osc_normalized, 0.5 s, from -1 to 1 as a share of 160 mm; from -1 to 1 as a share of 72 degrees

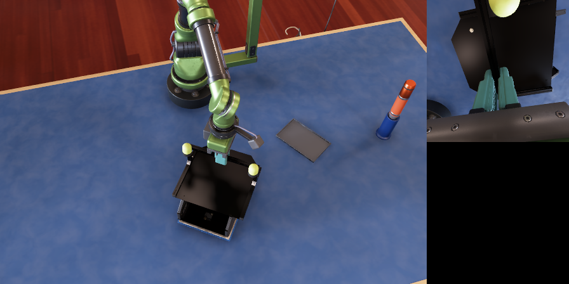R 402 -5 177, 0 0 -100, 82 -58 0, 10. Camera 962 -178 1086, -55 15 -82, 26 97 0

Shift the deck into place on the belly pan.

[0.000, 0.000, 0.003, 0.000, -0.001, -0.004, 0.37]
